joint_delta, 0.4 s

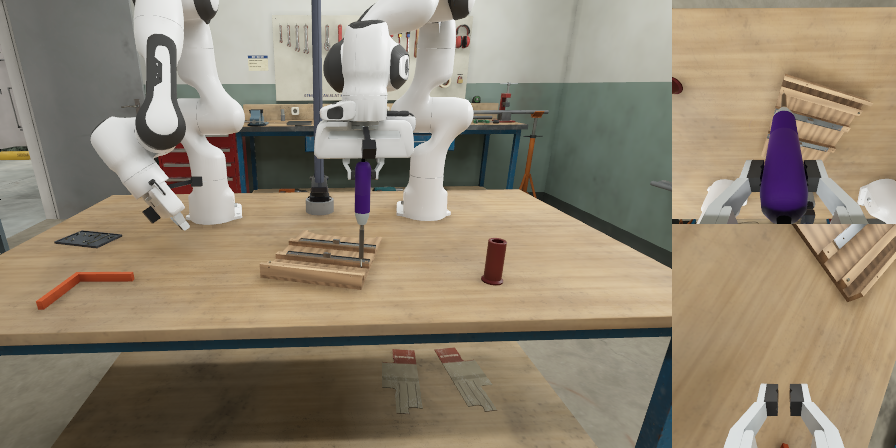R joints -4 2 -1 157 59 39 0, 416 -336 862, 1 54 -84, 84 46 30, 10. L joints 13 6 16 124 -1 51 30, 539 94 1012, -2 0 -100, 0 -100 0, 34. Camera 1343 5 1186, -94 4 -33, 4 100 0

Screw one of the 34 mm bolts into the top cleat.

R443485438536364446399501 L500498500500501501500466
